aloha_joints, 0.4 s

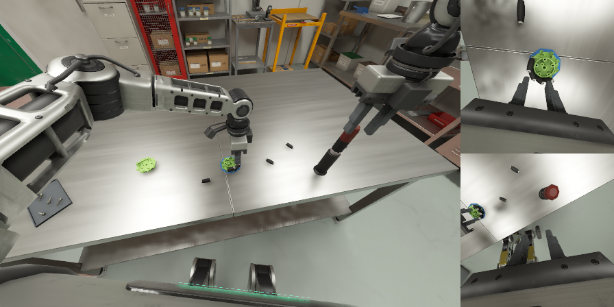R joints 107 59 -92 110 -78 99 -129, 405 -260 270, 0 0 -100, 0 -100 0, 34. L joints 88 11 -108 79 93 -71 -14, 465 14 67, -1 -1 -100, 99 15 -2, 33. Torso joints 388. Base. Head 5 50. Camera 117 7 496, 64 6 -77, 9 -100 0
[1.542, 0.195, -1.892, 1.375, 1.626, -1.238, -0.244, 0.30, 1.871, 1.037, -1.611, 1.916, -1.355, 1.726, -2.249, 0.31, 0.388, 0.000, 0.000, 0.000, 0.088, 0.874]

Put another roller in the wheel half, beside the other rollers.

[1.539, 0.153, -1.883, 1.307, 1.626, -1.254, -0.268, 0.30, 1.870, 1.037, -1.611, 1.916, -1.355, 1.725, -2.249, 0.31, 0.388, 0.000, 0.000, 0.000, 0.088, 0.873]
